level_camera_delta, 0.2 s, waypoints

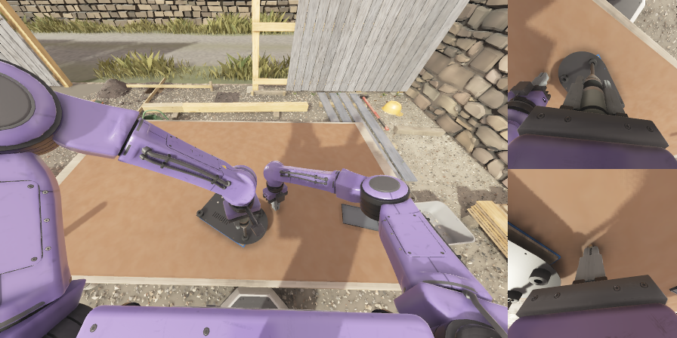R 99 714 370, 10 98 -18, 87 1 50, 2. L -33 541 228, 0 100 -1, -95 0 -32, 34. Base. Camera 728, 0 77 64, 100 0 0

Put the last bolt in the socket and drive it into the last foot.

R500500500500500500498 L499500500500500500476 B500500500
